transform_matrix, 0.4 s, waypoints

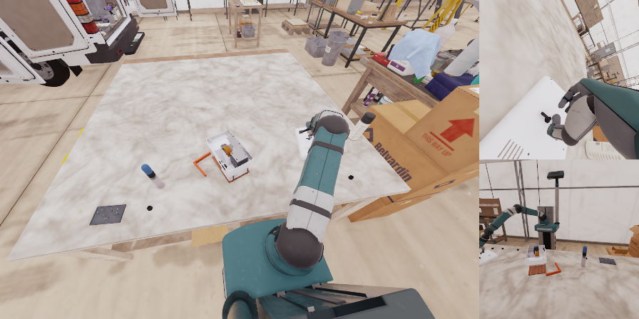R 677 -414 100, -6 -26 -96, 97 -24 0, 8, tips 18 31 106, 18 64 107, 7 44 74. Base. Camera 13 160 846, 59 -10 -80, -17 -99 0
matrix: 0.234 0.970 -0.064 0.677 0.933 -0.243 -0.265 -0.414 -0.272 0.002 -0.962 0.100; gripper: 0.008; thumb: 0.018 0.031 0.106; index: 0.018 0.064 0.107; middle: 0.007 0.044 0.074
base: 0.000 0.000 0.000

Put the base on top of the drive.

matrix: 0.244 0.967 -0.071 0.674 0.930 -0.254 -0.265 -0.422 -0.274 -0.001 -0.962 0.058; thumb: 0.018 0.030 0.106; index: 0.018 0.063 0.107; middle: 0.007 0.043 0.074
base: 0.000 0.000 0.001
